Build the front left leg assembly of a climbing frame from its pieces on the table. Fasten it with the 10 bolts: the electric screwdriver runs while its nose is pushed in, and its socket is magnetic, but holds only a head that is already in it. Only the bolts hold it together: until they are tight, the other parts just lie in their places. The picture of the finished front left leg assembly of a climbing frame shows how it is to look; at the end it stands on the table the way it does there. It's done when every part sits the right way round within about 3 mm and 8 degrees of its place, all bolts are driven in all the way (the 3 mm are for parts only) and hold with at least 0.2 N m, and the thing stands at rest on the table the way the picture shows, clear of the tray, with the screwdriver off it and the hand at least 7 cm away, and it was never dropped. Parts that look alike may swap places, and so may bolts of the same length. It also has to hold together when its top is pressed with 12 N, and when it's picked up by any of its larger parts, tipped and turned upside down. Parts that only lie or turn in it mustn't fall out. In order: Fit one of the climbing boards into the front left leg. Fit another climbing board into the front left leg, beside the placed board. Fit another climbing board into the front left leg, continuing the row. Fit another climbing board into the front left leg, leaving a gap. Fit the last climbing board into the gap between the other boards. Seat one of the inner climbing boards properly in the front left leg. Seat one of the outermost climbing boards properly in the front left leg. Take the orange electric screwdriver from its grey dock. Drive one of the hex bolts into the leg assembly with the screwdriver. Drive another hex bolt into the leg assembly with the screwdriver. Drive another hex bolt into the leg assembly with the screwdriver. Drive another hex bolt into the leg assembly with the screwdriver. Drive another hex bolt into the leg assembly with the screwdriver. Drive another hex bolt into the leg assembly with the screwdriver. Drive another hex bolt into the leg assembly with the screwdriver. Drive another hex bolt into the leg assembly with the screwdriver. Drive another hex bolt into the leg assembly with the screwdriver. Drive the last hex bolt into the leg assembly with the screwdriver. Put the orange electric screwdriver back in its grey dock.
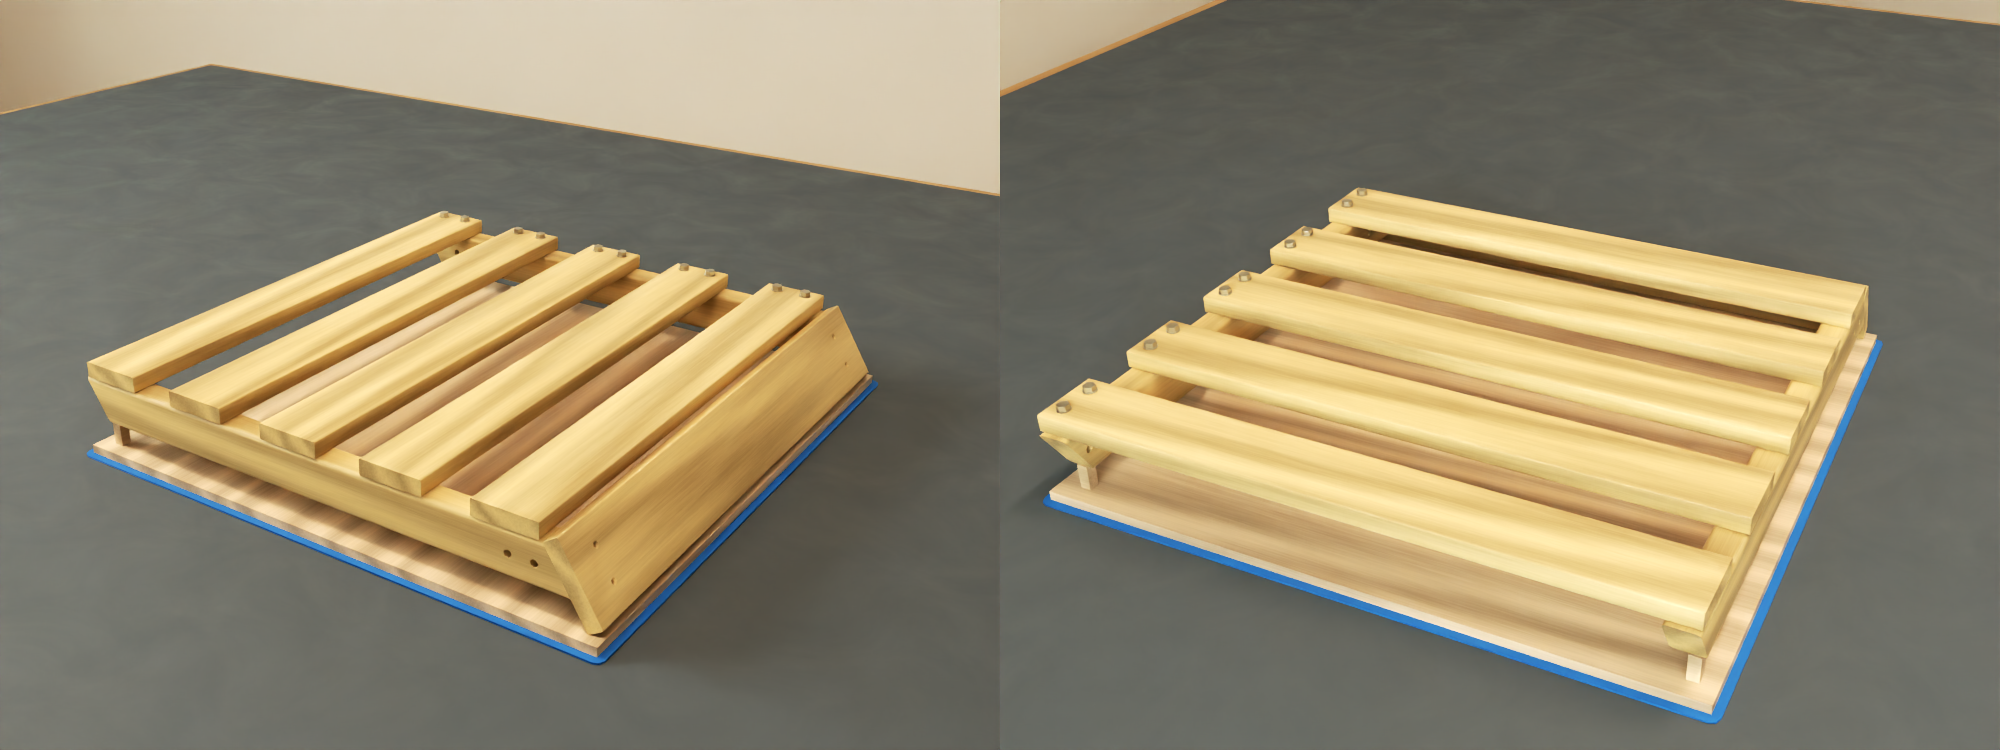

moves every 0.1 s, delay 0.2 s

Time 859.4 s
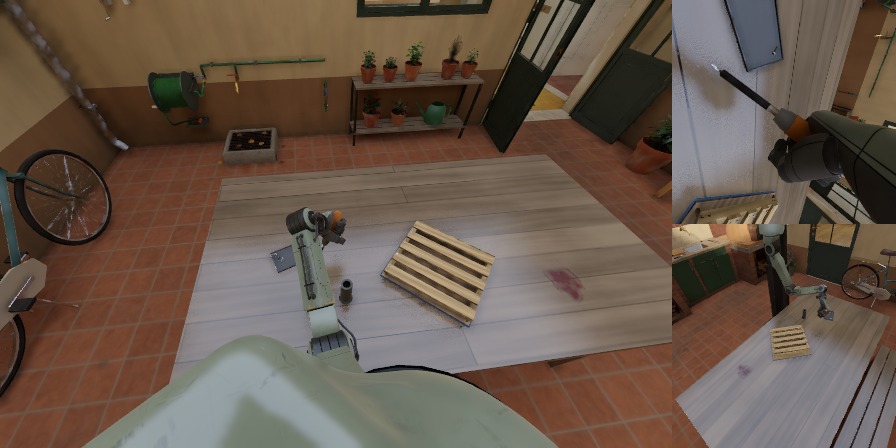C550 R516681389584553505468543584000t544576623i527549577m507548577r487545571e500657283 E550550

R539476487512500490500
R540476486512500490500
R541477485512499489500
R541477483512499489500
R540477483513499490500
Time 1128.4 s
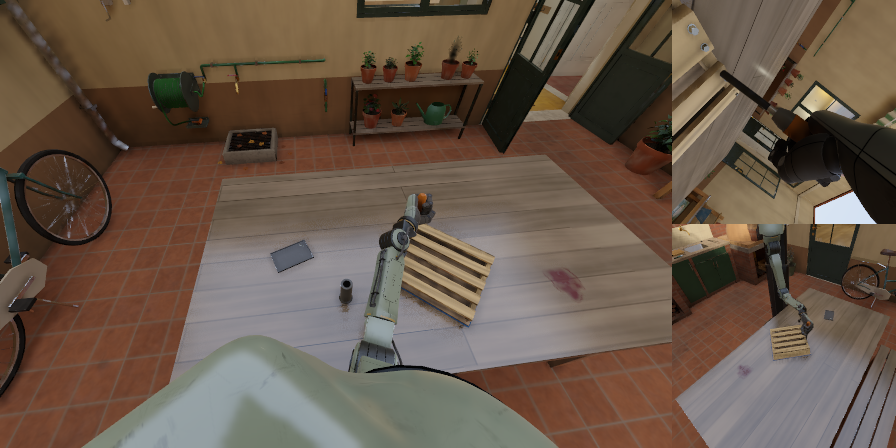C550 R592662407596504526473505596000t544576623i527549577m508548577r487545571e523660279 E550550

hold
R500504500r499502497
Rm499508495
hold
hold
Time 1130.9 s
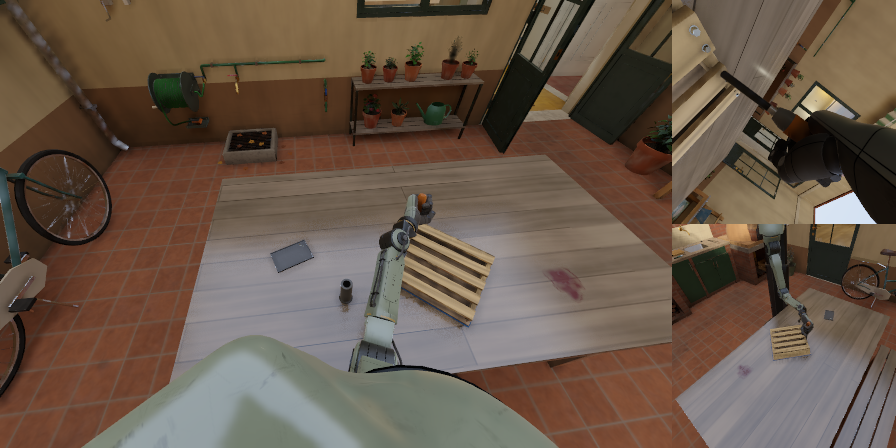C550 R592662407596505526473505596000t544576623i527549577m507548577r486545571e523660279 E550550

R499502500
R499500500
R498498500r501502498
R498496500
R498493500
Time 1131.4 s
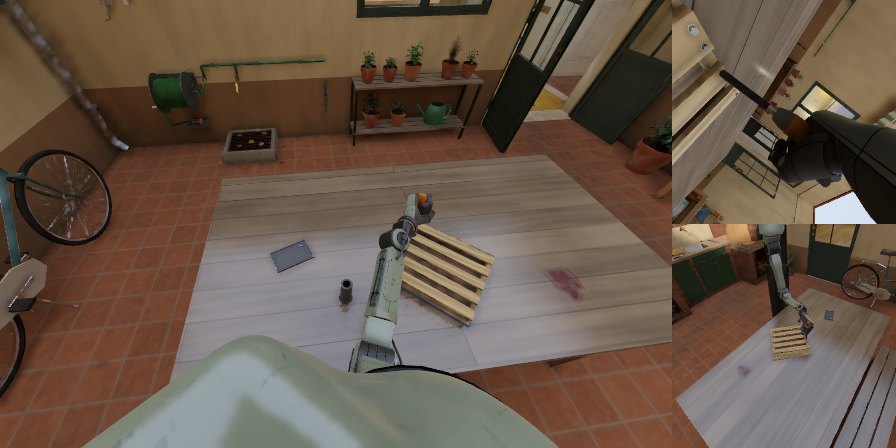C550 R591661407596504526474505596000t544576623i527549577m507548577r486545571e522660279 E550550

R499490500m501507495
R499488499
R499492499
hold
Rr499501497
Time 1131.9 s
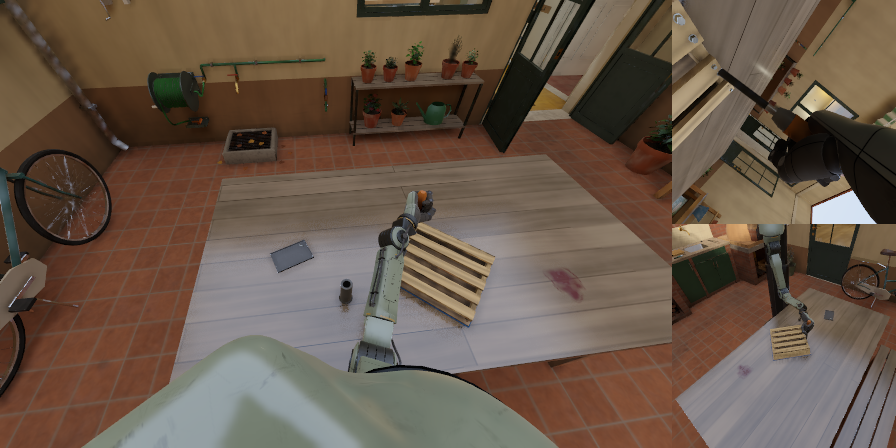C550 R591658407596503526474505596000t544576623i527549577m508548577r487545571e522660279 E550550

hold
Rm499508495
R500499499
hold
hold
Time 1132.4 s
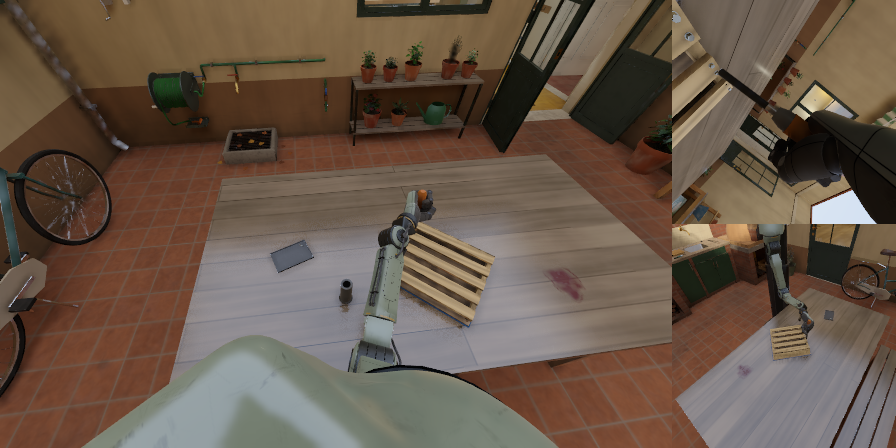C550 R591657407597503526474505596000t544576623i527549577m507548577r486545571e522660279 E550550

Rr500502498
hold
hold
hold
hold
hold
Ri500508493
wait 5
Rm501508496
hold
hold
Ri501507493
Rm500507495
Rr500501497
hold
hold
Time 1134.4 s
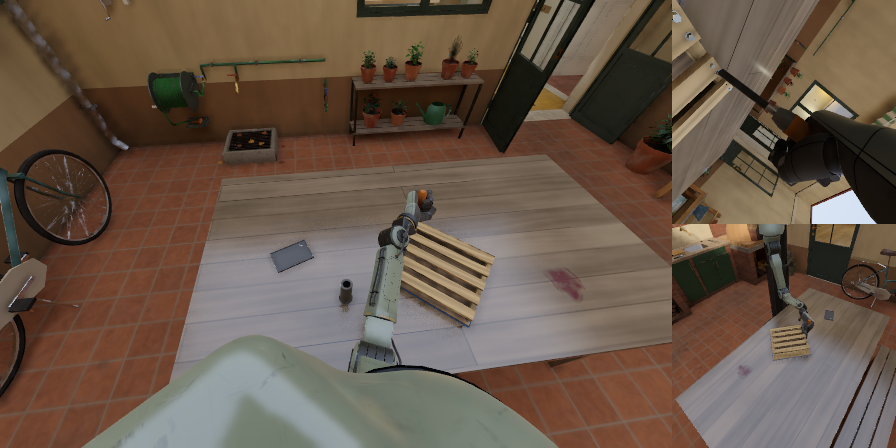C550 R591657407597503526474505596000t544576623i527549578m507548577r487545571e522660279 E550550

Rm499507495
hold
hold
Rr500502497
hold
hold
hold
Ri501507493m500508496
hold
hold
hold
hold
hold
Rr500502498
hold
hold
hold
Rm500507495
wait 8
Rr499501497
hold
hold
hold
hold
Rr500502497
hold
hold
hold
Rr500502497
hold
hold
hold
hold
hold
hold
Rr501502498
hold
hold
hold
Rm500508496
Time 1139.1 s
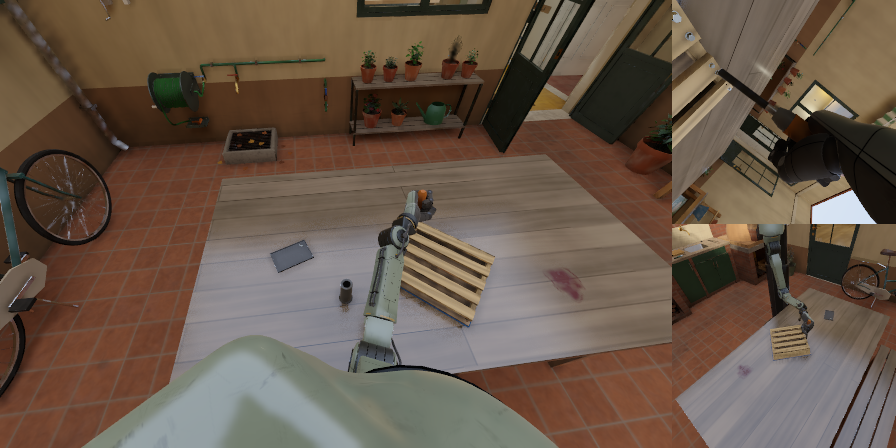C550 R591657407597503526474505596000t544576623i527549577m507548577r487545571e522660279 E550550

Rr499501498
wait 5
Rr500502497
hold
Rm500507495
hold
hold
hold
R499498499
R497496499
R489495500500499501500
R479495500500498501500
R467497499500498501500
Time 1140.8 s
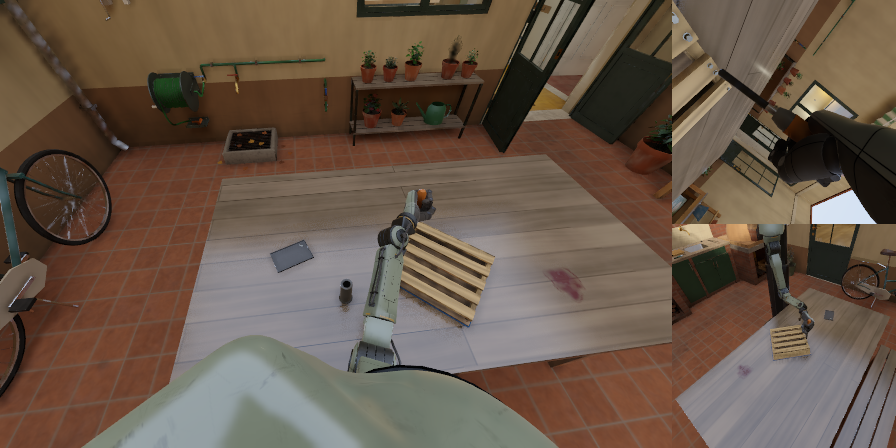C550 R589656407596503527473505596000t544576623i527549577m507548577r487545571e521660278 E550550

R457499499500497501500
R452502499500497501500
R451505499500497501500i500507493
R451505500500497501500
R451505500500497501500
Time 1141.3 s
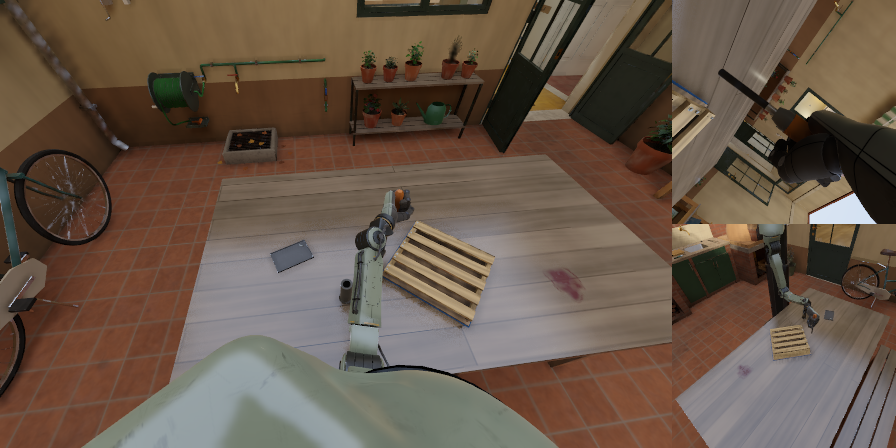C550 R566657406595504532468505595000t544576623i527549577m507548577r487545571e515662273 E550550

R452503500500496501500
R453503499500496501500
R452504500500497501500
R451505501499497501500
R450505500499497501500
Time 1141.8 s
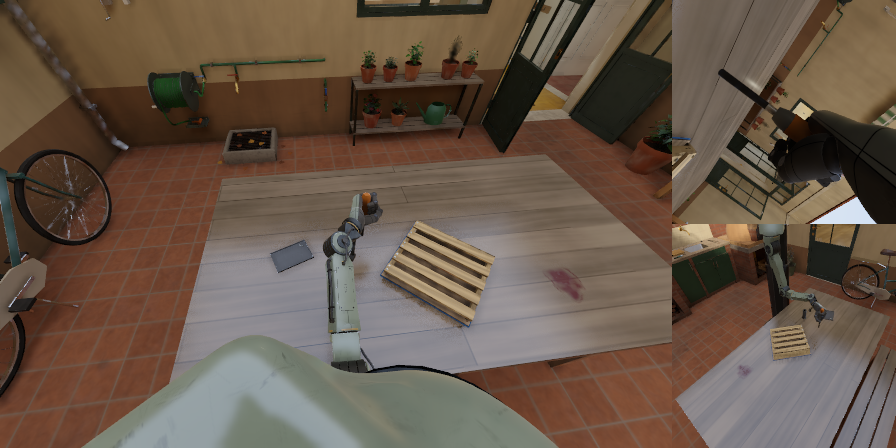C550 R541659406592504538462504592000t544576623i527549577m507548577r487545571e509663271 E550550

R450505498500497501500
R451504497500496501500i501507493
R451503497500496501500
R451504498500497501500
R450505499500497501500m499508496
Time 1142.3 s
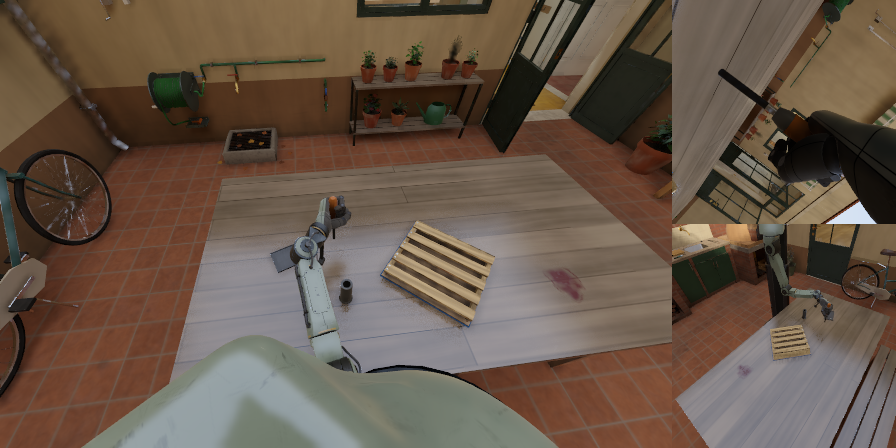C550 R514662406590504544456505590000t544576623i527549577m507548577r487545571e503663270 E550550

R453505500500496501500
R458506500499497501500
R468508500499498501500
R478511500500498501500r500501498
R489510500
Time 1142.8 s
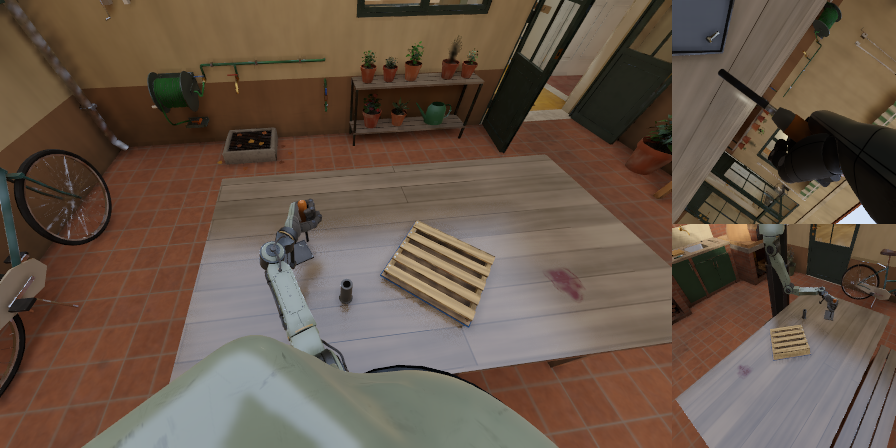C550 R487666405587505549451504587000t544576623i527549577m506549577r487545571e493660274 E550550

R496508500m500507495
R499505500
R500502500
hold
R501500500499500501500
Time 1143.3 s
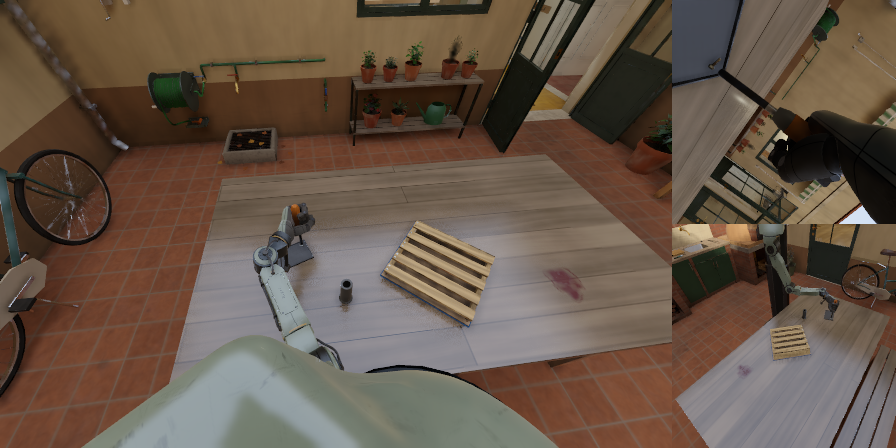C550 R484670405586504550450504586000t544576623i527549577m507548577r487545571e492660274 E550550

hold
R500499499
hold
hold
Rm501507495
Ri501507493
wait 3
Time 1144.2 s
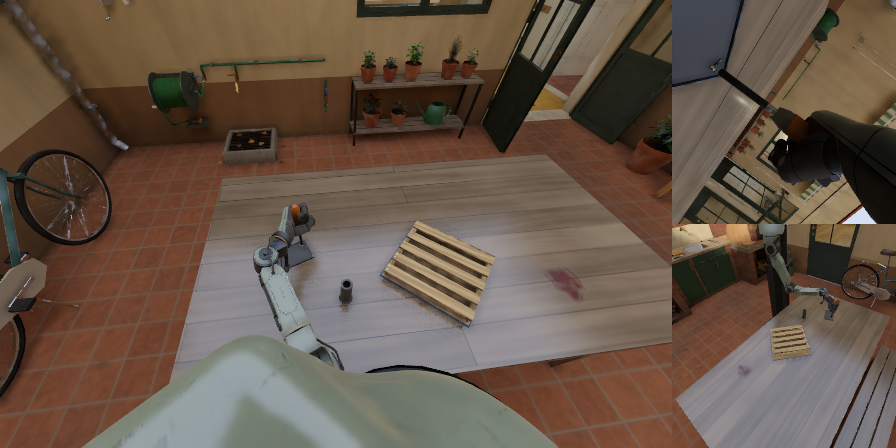C550 R484670405586505550450504586000t544576623i527549577m507548577r487545571e492660274 E550550

hold
Rm499508496
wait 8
Rm500507495r499502497
hold
hold
hold
hold
hold
Rr500501497
hold
hold
Rr501502498
hold
hold
hold
hold
hold
hold
Rr499501498
hold
hold
hold
hold
Rm500508496
hold
hold
hold
hold
R500500500
R500501500
R501503500
R501504499r501502498
R501503499
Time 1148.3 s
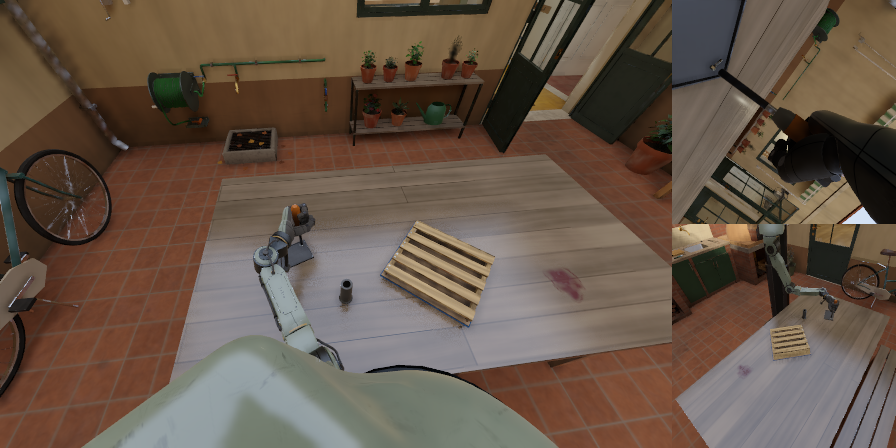C550 R484670405586505550450504586000t544576623i527549577m507548577r486545571e492660274 E550550

R500502499m500507495
R500502500
R500502500
R499500500500499501500
R497500499500498501500r499501497
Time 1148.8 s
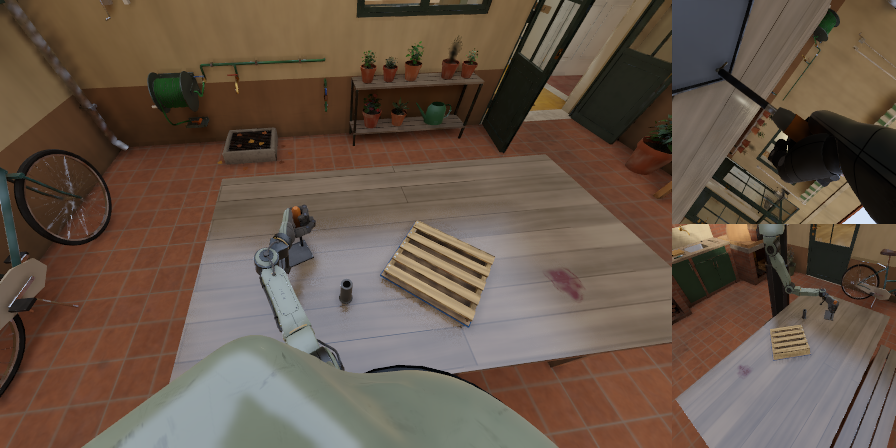C550 R484672405586505550450504586000t544576623i527549577m507548577r487545571e492660274 E550550

R495500499500498501500
R493500499500497500500
R492500498500496500500
R491500498500496501500
R491501498500496501500
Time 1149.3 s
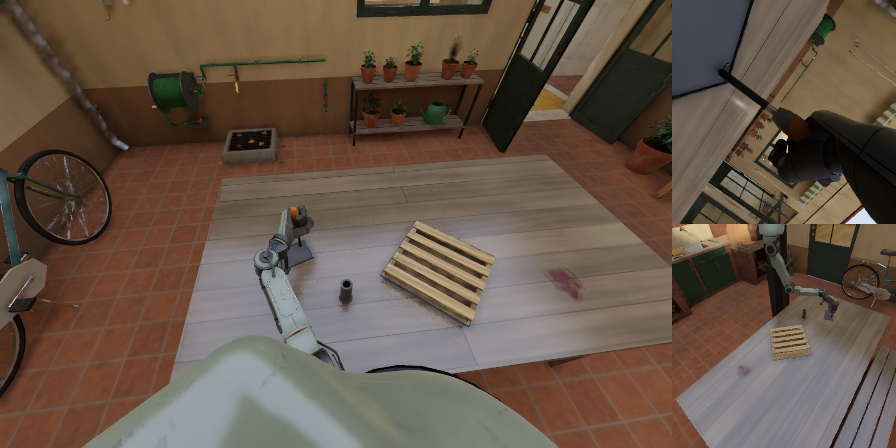C550 R481672405584505554446504584000t544576623i527549577m507548577r486545570e493661273 E550550

R490500498500495500500
R490500497499495500500
R490500497499495500500r500502498
R490500498500495500500
R490500498500495500500
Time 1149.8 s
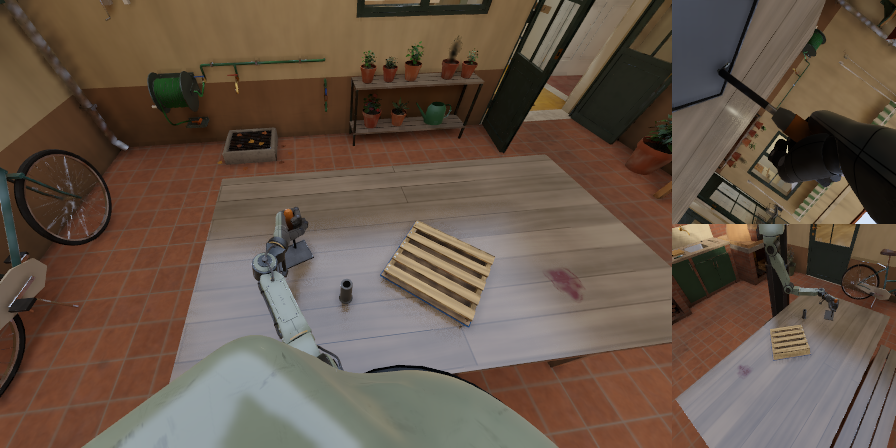C550 R476673404579506561439504579000t544576623i527549577m507548577r486545570e493662270 E550550

R490500498500495500500
R489500498500495500500
R489500498500495500500
R490500499500495500500
R491500499500496500500
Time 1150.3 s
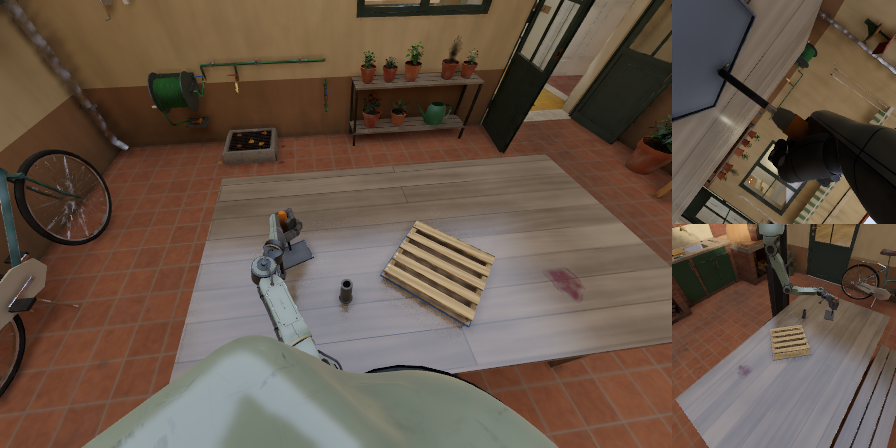C550 R470672404574506567432504574000t544576623i527549577m507548577r487545571e494662268 E550550

R490500499500496500500
R489501498500495500500
R489501498500495501500
R490501497500495500500m499508496
R490501498501495500500
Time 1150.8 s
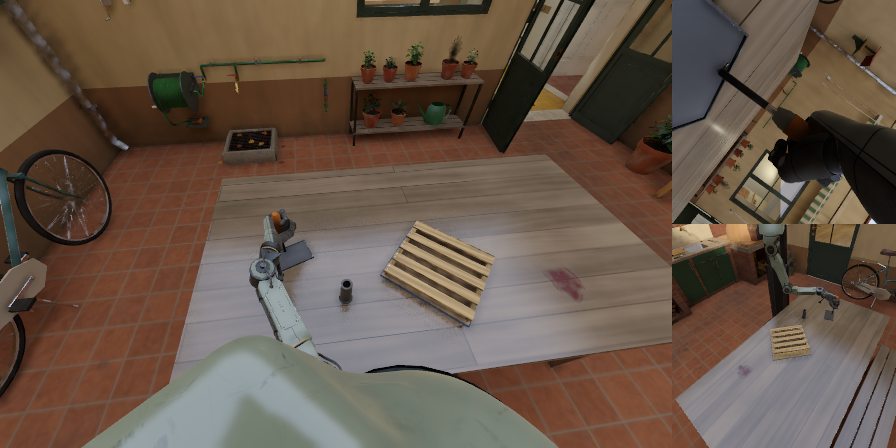C550 R463673403567506574426504567000t544576623i527549577m507548577r487545571e494663267 E550550

R489501498500496500500
R489500497500496500500
R490500497500495500500
R491500499500495500500
R492501501500495500500m500507495
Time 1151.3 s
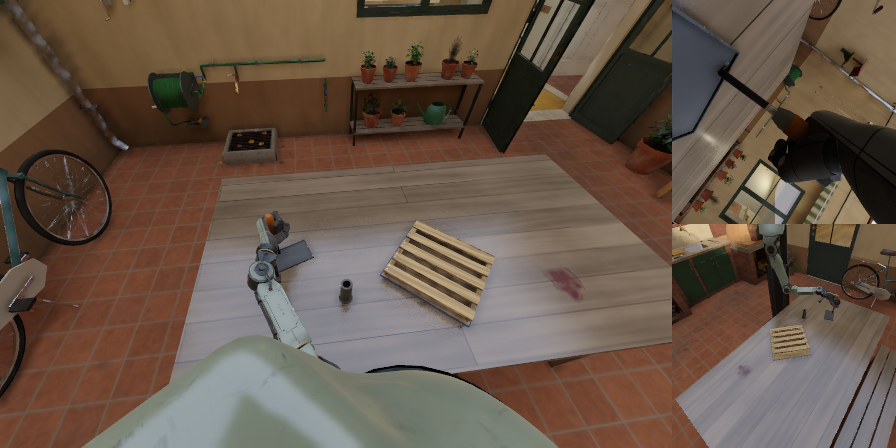C550 R457673402560506580420504560000t544576623i527549577m506549577r487545571e495663265 E550550

R494501502500494500500
R496501502501494500500
R496500501501495500500
R497500501500496500500i500508493m501507496
R498501501500497500500
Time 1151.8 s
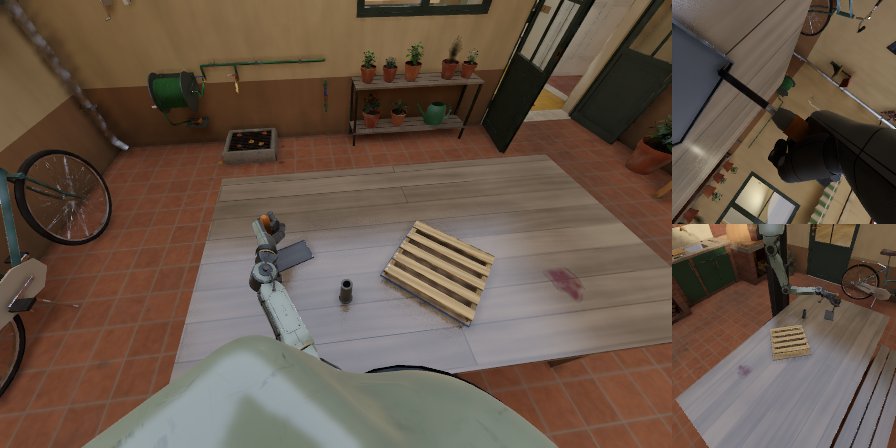C550 R453673402553506585415504552000t544576623i527549577m507548577r487545571e496664265 E550550

R497501501501497500500
R497501501501497500500
hold
R499500500500499500500
R499499500
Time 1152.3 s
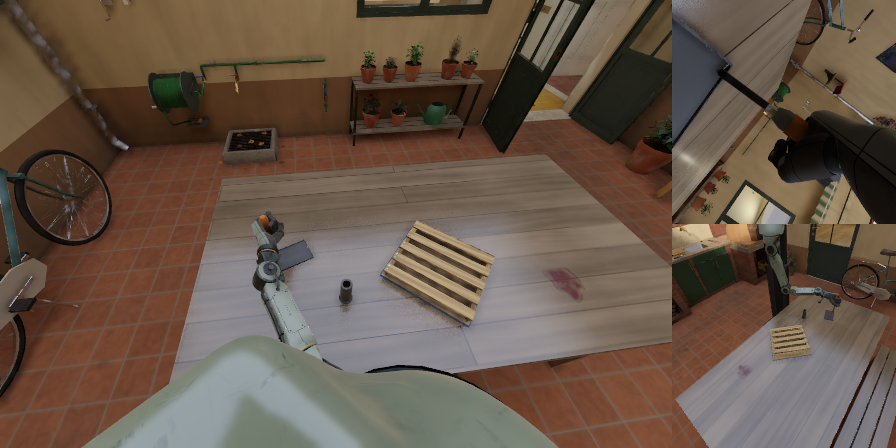C550 R451673403546506588411505546000t544576623i526549577m507548577r487545571e497664264 E550550

R499498500i501507493r500501497
R499496500m500507495
R499494500
R500494500
R500497499500500501500i501507493
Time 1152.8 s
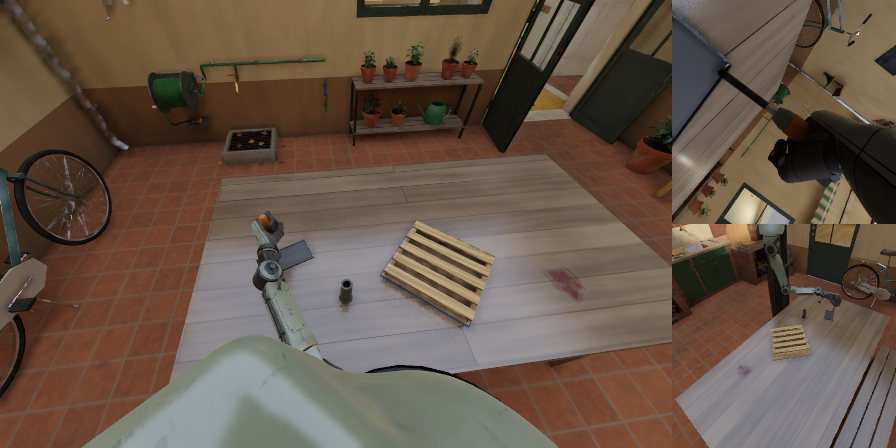C550 R451672403546506589411505546000t544576623i527549577m507548577r487545571e497664264 E550550

Rm499507496
R500499500
hold
hold
hold
hold
